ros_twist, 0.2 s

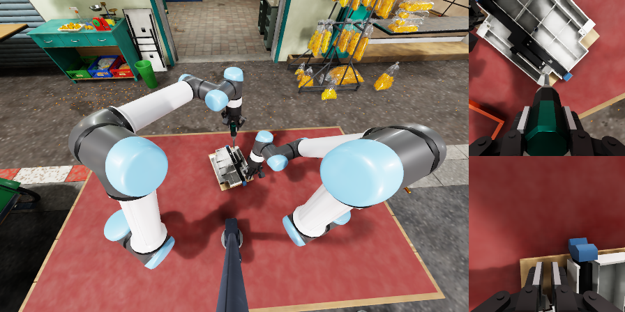R 317 -121 34, -23 20 -95, -28 92 26, 9. L 517 -40 240, -3 1 -100, 50 87 -1, 33. Camera -89 -5 852, 56 -4 -83, -6 -100 0

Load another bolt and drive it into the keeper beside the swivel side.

right_twist: {linear: {x: 0.000, y: 0.000, z: 0.000}, angular: {x: 0.00, y: 0.00, z: 0.00}}
right_gripper: {position: 0.010}
left_twist: {linear: {x: 0.004, y: -0.005, z: -0.003}, angular: {x: 0.00, y: 0.00, z: 0.00}}
left_gripper: {position: 0.000}
